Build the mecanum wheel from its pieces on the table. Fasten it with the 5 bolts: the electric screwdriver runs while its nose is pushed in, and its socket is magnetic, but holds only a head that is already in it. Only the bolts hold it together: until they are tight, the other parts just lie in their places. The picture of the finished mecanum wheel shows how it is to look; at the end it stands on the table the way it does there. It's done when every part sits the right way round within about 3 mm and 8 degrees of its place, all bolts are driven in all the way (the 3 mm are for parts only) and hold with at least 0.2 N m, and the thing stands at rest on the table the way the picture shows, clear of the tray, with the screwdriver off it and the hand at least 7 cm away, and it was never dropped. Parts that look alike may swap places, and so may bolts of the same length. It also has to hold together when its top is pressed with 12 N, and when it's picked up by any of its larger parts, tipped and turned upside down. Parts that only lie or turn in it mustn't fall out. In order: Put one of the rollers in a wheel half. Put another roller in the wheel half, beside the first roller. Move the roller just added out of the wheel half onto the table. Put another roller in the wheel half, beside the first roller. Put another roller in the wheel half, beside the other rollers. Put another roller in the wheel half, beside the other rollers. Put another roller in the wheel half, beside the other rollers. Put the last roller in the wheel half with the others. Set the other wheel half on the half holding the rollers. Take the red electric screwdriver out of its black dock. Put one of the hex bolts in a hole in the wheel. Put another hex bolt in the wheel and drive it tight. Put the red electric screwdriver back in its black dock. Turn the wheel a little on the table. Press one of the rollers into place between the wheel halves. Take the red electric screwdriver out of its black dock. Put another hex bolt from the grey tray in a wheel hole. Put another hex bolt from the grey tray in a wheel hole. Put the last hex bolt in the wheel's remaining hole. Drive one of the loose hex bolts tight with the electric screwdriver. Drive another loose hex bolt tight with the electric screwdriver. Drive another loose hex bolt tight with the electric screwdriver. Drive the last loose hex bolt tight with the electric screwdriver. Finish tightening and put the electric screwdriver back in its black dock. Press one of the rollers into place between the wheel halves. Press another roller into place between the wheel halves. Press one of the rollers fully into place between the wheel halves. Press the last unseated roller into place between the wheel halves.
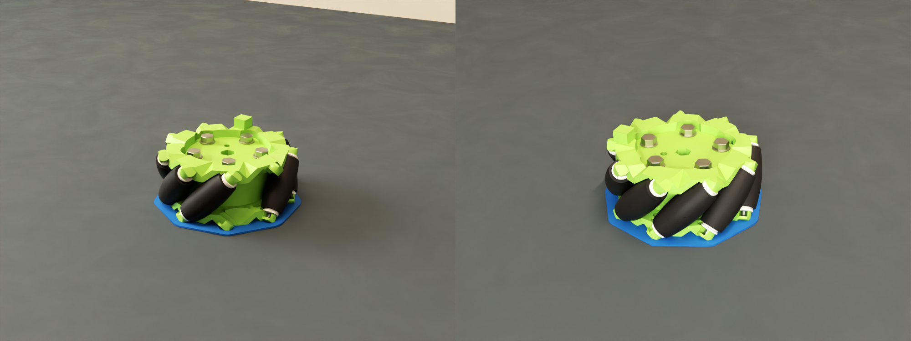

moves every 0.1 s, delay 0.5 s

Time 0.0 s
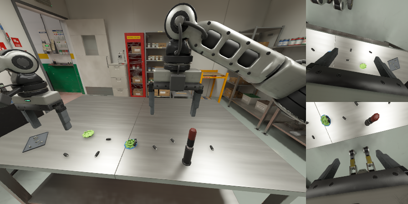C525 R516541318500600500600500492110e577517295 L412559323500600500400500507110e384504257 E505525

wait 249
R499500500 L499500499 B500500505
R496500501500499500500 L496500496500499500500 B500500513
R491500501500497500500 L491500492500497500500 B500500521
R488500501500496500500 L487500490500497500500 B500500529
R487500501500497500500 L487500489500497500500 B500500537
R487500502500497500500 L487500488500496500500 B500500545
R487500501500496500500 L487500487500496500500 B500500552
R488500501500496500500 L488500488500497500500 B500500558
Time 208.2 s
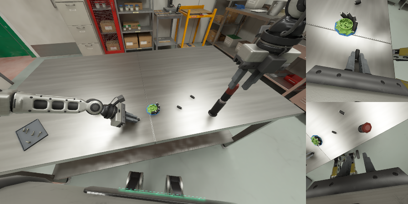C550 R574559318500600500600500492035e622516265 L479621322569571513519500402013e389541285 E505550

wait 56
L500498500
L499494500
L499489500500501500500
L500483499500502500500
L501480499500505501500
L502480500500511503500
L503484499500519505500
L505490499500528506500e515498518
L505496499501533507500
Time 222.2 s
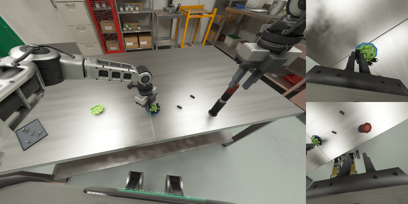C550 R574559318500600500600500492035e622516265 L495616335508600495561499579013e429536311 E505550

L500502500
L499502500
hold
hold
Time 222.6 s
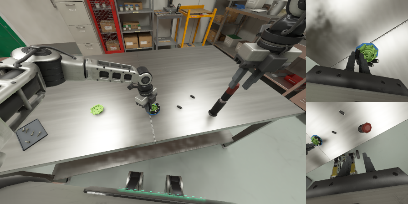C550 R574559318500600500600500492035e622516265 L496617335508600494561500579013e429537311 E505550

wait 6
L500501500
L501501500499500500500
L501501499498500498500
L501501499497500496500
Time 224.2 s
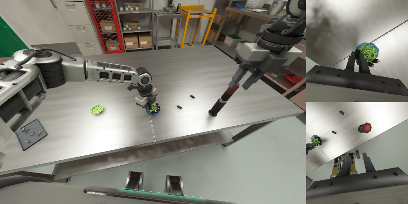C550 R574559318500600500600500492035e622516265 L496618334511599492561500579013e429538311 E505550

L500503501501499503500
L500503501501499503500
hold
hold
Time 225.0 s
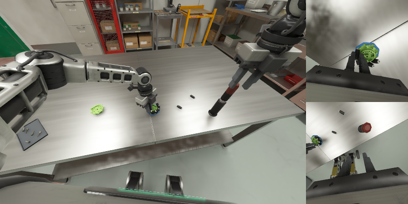C550 R574559318500600500600500492035e622516266 L496618334511599491560501580013e429538311 E505550

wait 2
L500502501
L500501501
L500500501
L500500501500500500514
L500500501500500500509
hold
L500498500
L500495500
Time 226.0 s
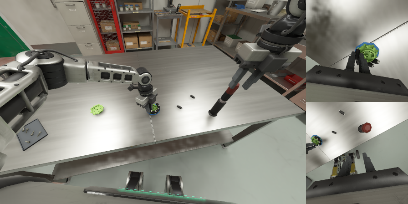C550 R574559318500600500600500492035e622516265 L496618334510599491560501580013e429538311 E505550

L501490500
L502485501501500501506
L507484501502500502500
L514486501503500503509e516488504
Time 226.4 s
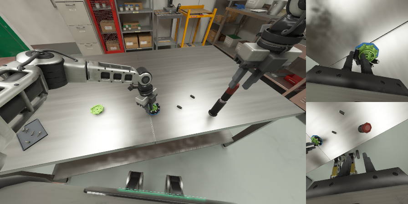C550 R574559318500600500600500492035e622516265 L496618334510599491560501580022e430538311 E505550

L519490502504500505500
L521492503505500506500
L518495502504500505500
L513496502503500503500
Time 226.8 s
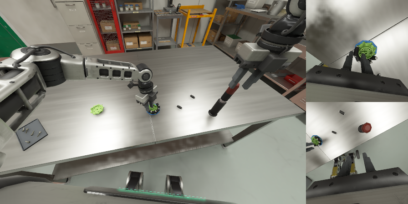C550 R574559318500600500600500492035e622516265 L498612335509599492560501580028e430535311 E505550

L506498502502500502500
L502500501501500501505
hold
L500500500500500500497
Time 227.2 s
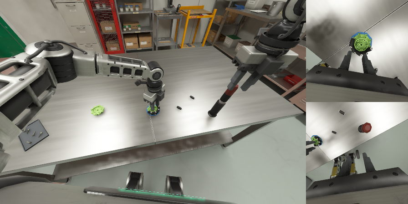C550 R574561318500600500600500492035e622517265 L505611336502600497560501580032e438534313 E505550

hold
hold
hold
hold
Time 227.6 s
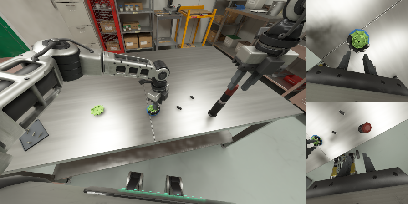C550 R574560318500600500600500492035e622517265 L507610336500600500560500580037e443533313 E505550

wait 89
L500499499
L500494499
L498489497
L494485490
L489485482
L482489474
L478494468
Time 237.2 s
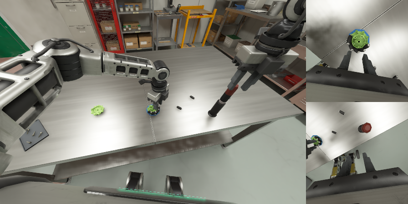C550 R574560318500600500600500492035e622517265 L507610336500600500560500580034e443533313 E505550

L478498466e474492495
L481499470
L487499478
L492500487
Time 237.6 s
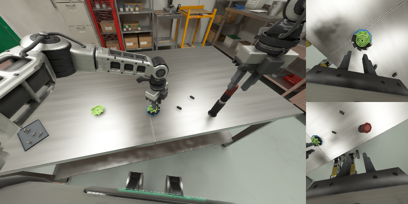C550 R574560318500600500600500492035e622517265 L505604332500600500560500580034e438530313 E505550

L496500494
hold
hold
hold
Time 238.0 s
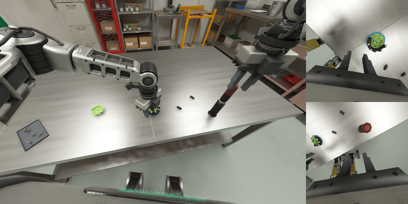C550 R574561318500600500600500492035e622517265 L496603317500600500560500580034e426526311 E505550

hold
hold
hold
hold
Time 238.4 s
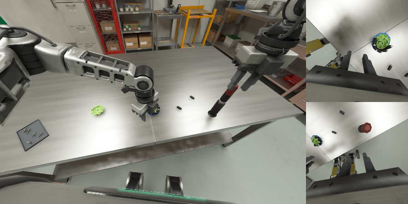C550 R574561318500600500600500492035e622517265 L494603315500600500560500580034e425526310 E505550

B492500500
B479500500
B469500500
B471500500
B483500500
R501501502 B496500497
R503501500500501500500 L503501502500501500500 B502500490
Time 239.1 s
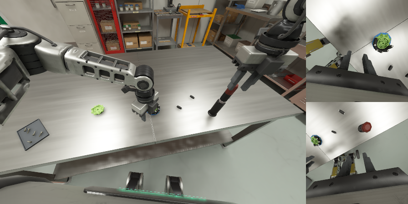C550 R574561318500600500600500492035e622517266 L494603315500600500560501580034e425526311 E505550

R507501495500502500500 L507501501500502500500 B502500481
R511500491500504500500 L511500500500503500500 B500500471
R513500489500504501500 L513500500500504500500 B500500463
R513500489500504501500 L513500500500504500500 B500500455
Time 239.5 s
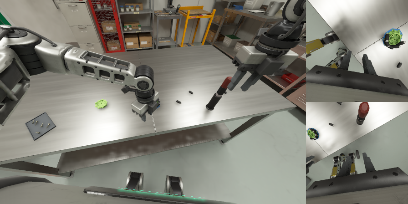C549 R574560318500600500600500492035e622517266 L494602315500600500560500580034e425526311 E505550

R512500490500504500500 L512500500500504500500 B500500448
R511499490500503500500 L512499500500504500500 B500500441
R510500491500503500500 L511499499500504499500 B500500436
R509500492500503500500 L510500500500503499500 B500500430
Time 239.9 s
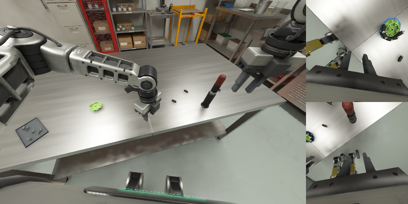C550 R577561315500600500599500488035e623518264 L497603315500600500563500578034e427527310 E505550

R508500492500503500500 L509501500500502500500 B499500426
R507500492 L508500499500502500500 B500500422
R506500493499502500500 L506499499500502500500 B500500419
R505500496499502499500 L505500500500502500500 B500500417
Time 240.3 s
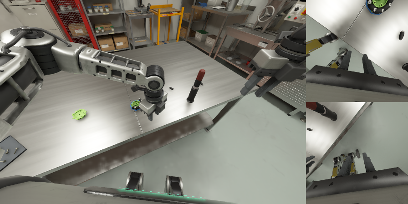C550 R582560311500600500599501483035e626519259 L503602315500600500567500574034e431527311 E505550

R504500497 L504500500 B500500417
B500500417
B500500418
R499500500 L499500500 B500500420
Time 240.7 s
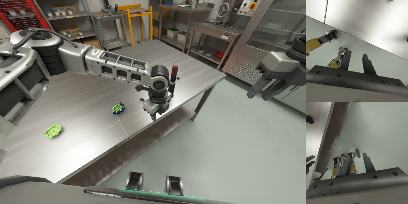C550 R586561307499600501598501479035e627520255 L506603315500600500570500572034e434528311 E505550

R498500502 L498500500 B500500424
R496500504500499500500 L496500501500499500500 B500500428
R495500505500498500500 L494500501500498500500 B500500433
R494500505500498500500 L493500500500498500500 B500500438
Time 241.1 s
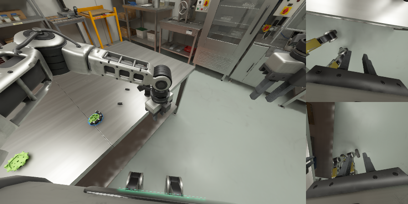C550 R587561306500600500598500478035e628521254 L507603315500600499571500571034e435528311 E505550

R493500506500498500500 L493500500501498500500 B500500444
R492500508500498500500 L492500501501497500500 B500500451
R491500509500497500500 L490500501500497500500e491496498 B500500459
R489500510500496500500e495496512 L488500500499497500500 B500500468
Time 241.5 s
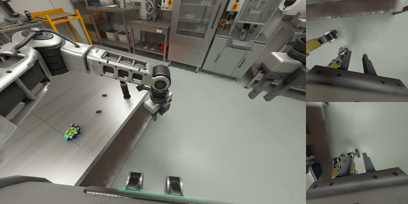C550 R586561307500600500598500479035e628521254 L506603315500600499570500571034e435528311 E505550

R488499510500496500500 L488500500500496500500 B500500476
R488499511500496500500 L488500500500496500500 B500500484
R488502510500496500500 L487502499500496500500 B501500493
R488500511500497500500 L488500500500496500500 B508500499
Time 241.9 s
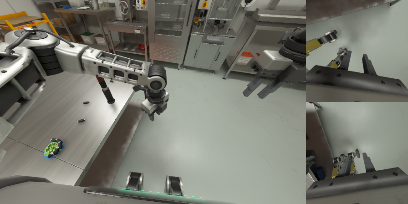C550 R583560310500600500598500482035e627520256 L503602315500600500567500574034e433528312 E505550

R489499509500497500500 L490500500500497500500 B522500501
R493501507 L493501501 B538500501
R497502505500499500500 L497501502499499500500 B549500500
B551500500
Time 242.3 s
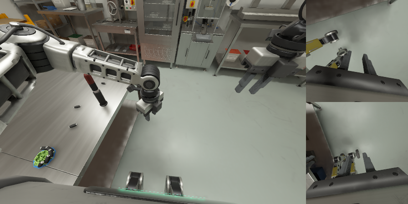C550 R578560315500600500599500488035e625518261 L498602315500600500563500577034e430525312 E505550

B544500500
B531500500
B514500500
R499499498 L499499498 B502500504
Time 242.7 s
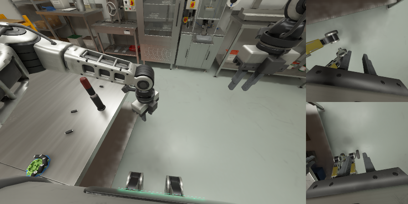C550 R574560318500600500600500491035e622517262 L494602315500600500560500580034e426525308 E505550

R496499500500499500500 L496499498501499500500 B498500513
R491500506500497500500 L492500499501498500500 B500500523
R487501511500496500500 L488501500500496500500 B502500532
R486500511500496500500 L486500499500496500500 B504500541
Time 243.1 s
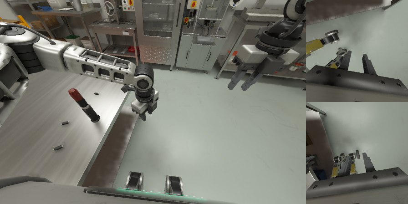C550 R574560318500600500600500492035e622517264 L494602315500600499560501580034e425525309 E505550

R486499509500496500500 L486500498500496500500 B505500550
R486500510500496500500 L487500499500496500500 B505500558
R486500509500496500500 L488500498499496500500 B505500564
R488500507500497500500 L489500498500496500500 B505500570
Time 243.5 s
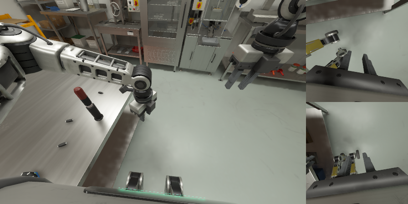C550 R571560320500600500600500495035e620516269 L491602315500600500557500582034e423525309 E505550

R489500506501497500500 L490500498500497500500 B506501574
R491500506501497500500 L492500499500498500500 B506501578
R493500505500498500500 L493500499500498500500 B507500581
R494500503500499500500 L495500499 B506500582
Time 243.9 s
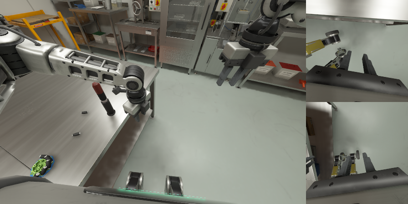C550 R565560324500600500600500500035e618516270 L486602314500600500553500585034e420525310 E505550

R497500502500499500500 L498500499500499500500 B506501582
L499500499 B506501580
R500500499 L500500500 B506500578
R503500498500501500500 L503500501500501500500 B506500574
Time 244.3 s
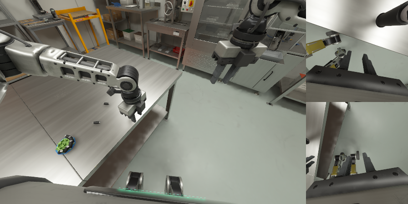C550 R561560326500600500600500505035e615515273 L482602313500600500549500587034e417525308 E505550

R505500497 L505500501 B505500570
R506500496501502500500 L506500501500502500500 B505500564
R508500495501503500500 L507500501500502500500 B504500557
R511499494500503500500 L509500501500503500500 B504501549
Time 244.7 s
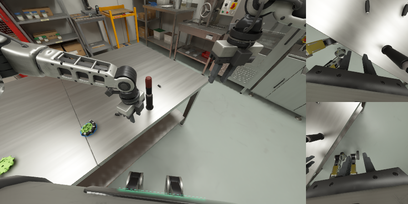C550 R560560327500600500600500506035e614515275 L481602313500600500548500588034e415525308 E505550

R512500493500503500500 L510500501500504501500 B503501540
R512500491500503500500 L511500502500504501500 B503500531
R514500490500504500500e510499486 L513500502500504500500 B502499522
R516500490500504500500 L514500502500504500500 B501500512
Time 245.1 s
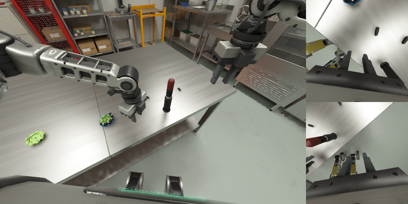C550 R562560326500600500600500504035e615516274 L483602314501600500550500586034e416525308 E505550

R515500490500504500500 L514500501500504500500
R513500490500504500500 L512500501500504500500
R509500493500503500500 L509499501
R505500497 L505500501500501500500
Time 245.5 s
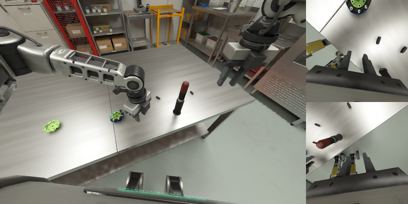C550 R567560322500600500600500499035e618516272 L488602314500600500555500584034e419526309 E505550

R502500499 L502500500
hold
hold
hold
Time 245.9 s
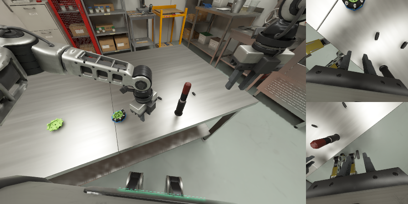C550 R573561318500600500600500493035e621517267 L493603315500600500560500580034e424526310 E505550

L500500500
hold
hold
hold
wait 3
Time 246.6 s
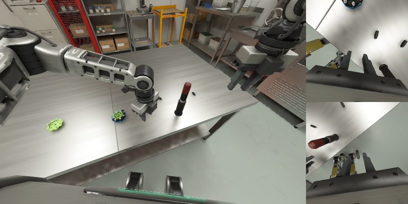C550 R574561318500600500600500492035e622517265 L494602315500600500560500580034e425526310 E505550

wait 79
L500500501501500501500
L500502504502500503500
L499504508505499507500
L498506514509499512500
L497508520513499517500
L496510527516499522500
L496510530518498524500
L496511529518498524500
L497512526516498522500
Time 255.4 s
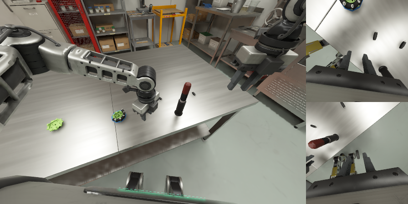C550 R574561318500600500600500492035e622517265 L494603317495600503559501580034e428526311 E505550

L498513520513499517500
L499512513509500512500
L499510506505500507500
L500508502
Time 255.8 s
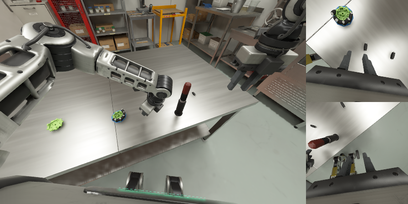C550 R574561318500600500600500492035e622517265 L492607327465591524558501582034e446526313 E505550

hold
hold
hold
hold
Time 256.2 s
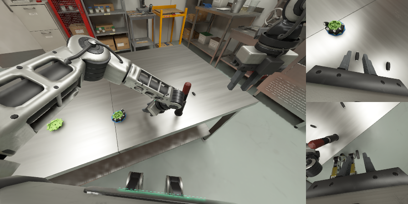C550 R574561318500600500600500492035e622517265 L491613336442572539556500583034e464533311 E505550

hold
hold
hold
hold
hold
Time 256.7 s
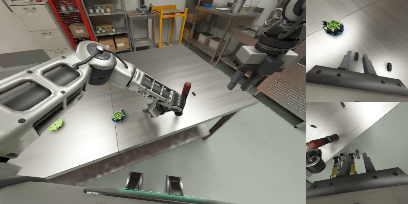C550 R574561318500600500600500492035e622517265 L491614336441571540556500583034e465534311 E505550

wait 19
L500501500
L500503501500499500500
L500506501500497500500
L500510501500496500500e507506498
L501513501500496500500
L501513502
L500512501500499500500e500514498
L500510501
L500507500e497511498
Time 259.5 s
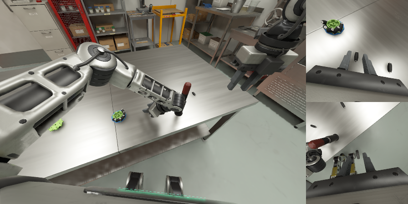C550 R574561318500600500600500492035e622517265 L491616337441571538554500584034e465535311 E505550

L500504500
L500503500
L500502500
hold
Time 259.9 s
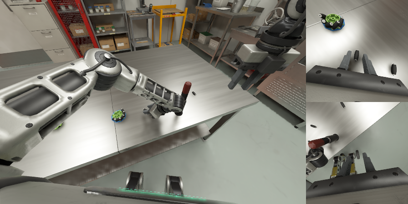C550 R574560318500600500600500492035e622517265 L491621337439571536551500586034e467540310 E505550

hold
hold
hold
hold
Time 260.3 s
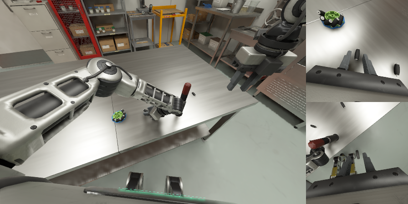C550 R574561318500600500600500492035e622518265 L491624337439571536551500586034e467543309 E505550

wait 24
L500499500
L500497500500501499492
hold
L500499500500500500496
hold
L500500499
L500500499500500500492
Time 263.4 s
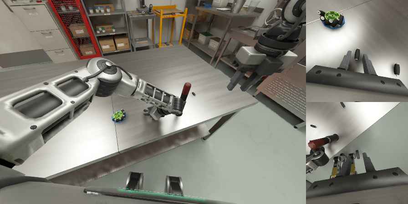C550 R574561318500600500600500492035e622518265 L491623337439571536551500586026e466543309 E505550

hold
L500500500500500500494
hold
hold
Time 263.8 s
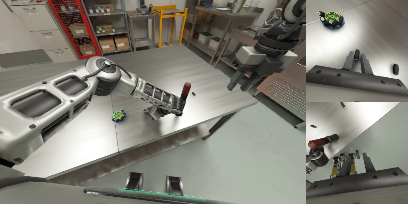C550 R574561318500600500600500492035e622518265 L491623337439571536551500586022e466543310 E505550

hold
L500500500500500500495
hold
hold
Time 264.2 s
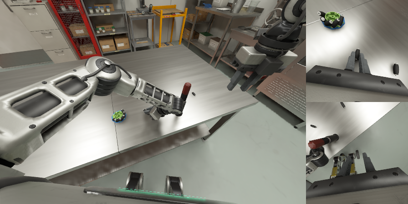C550 R574561318500600500600500492035e622518265 L491623337439571536551500586013e466543310 E505550

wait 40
L500498500
L500494500
L499488500
L498481500499501500500
L494475500498503498500
L487472499496505495500
L478473498493508491500
L470477496490511488500
L464480494488513487500e430470497
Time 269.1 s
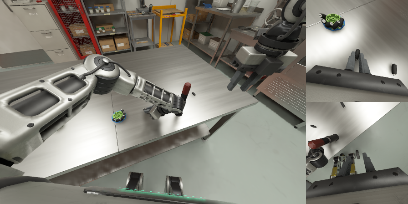C550 R574561318500600500600500492035e622518265 L491620337439571536551500586013e465541310 E505550

Re500501500 L462481491486514487500
L461486490485515487500
L460495489485515488500
L460502490485514489500e439497469
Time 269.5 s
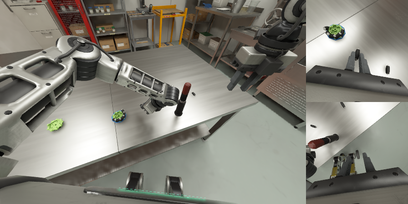C550 R574561318500600500600500492035e622518265 L486609337448577537558500581013e452530313 E505550

L459511490483514490500
L461514491484514491500
L463514491485513492500
L470511492488510494500
